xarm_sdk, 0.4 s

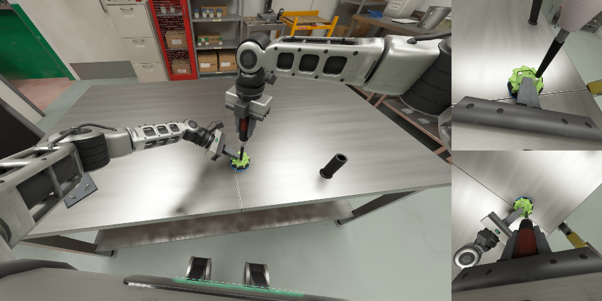R 466 -20 205, 0 0 -100, -47 -88 0, 30. L 490 -2 43, -7 -84 -54, -100 9 0, 0. Base. Head 5 50. Camera 116 7 521, 64 6 -77, 9 -100 0
right.set_servo_cartesian([466.4, -19.9, 204.9, -180.0, -0.1, -28.2])
right.set_gripper_position(229)
left.set_servo_cartesian([489.8, -2.3, 43.2, 179.9, -57.3, -94.9])
left.set_gripper_position(0)
base.move(0.0, 0.0, 0.0)
head.move(5.0, 50.1)

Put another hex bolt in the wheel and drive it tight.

right.set_servo_cartesian([465.5, -18.5, 201.9, -180.0, 0.0, -28.2])
right.set_gripper_position(153)
left.set_servo_cartesian([489.1, -1.7, 40.6, 179.7, -56.9, -94.9])
